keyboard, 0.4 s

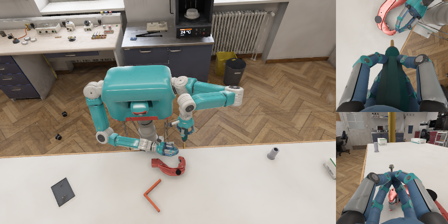R 16 1057 621, 97 -1 -23, -16 71 -69, 0, tips 0 -6 123, 6 0 123, 0 6 123, -6 0 123. L 59 843 611, -1 100 -1, -94 0 34, 25, tips 0 20 122, 19 0 123, 0 -19 123, -20 0 123. Base. Camera 1930, -3 74 67, 100 4 0

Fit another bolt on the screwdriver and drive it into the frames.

R> d29 f2 s5 L> x15 index 0 0 -1 middle 0 0 -1 ring 0 0 -1
